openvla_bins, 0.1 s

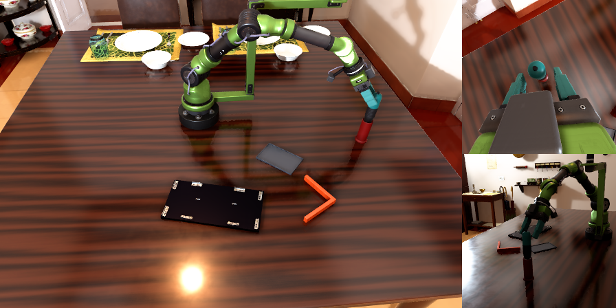R 494 -201 1152, 60 66 45, -22 68 -70, 60. Camera 865, 0 -71 -70

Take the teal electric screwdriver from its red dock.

133 133 133 128 128 128 162
